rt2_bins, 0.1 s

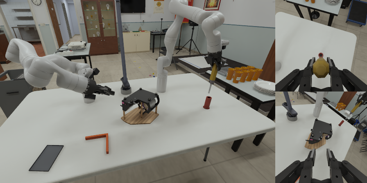R 497 -171 1054, -39 71 -59, 70 64 32, 30. L 425 533 1101, -17 47 -87, 94 33 0, 32. Camera 1146 -180 1410, -85 22 -49, 25 97 -1

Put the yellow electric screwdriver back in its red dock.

0 128 128 128 128 128 128 165 126 134 121 128 128 133 189
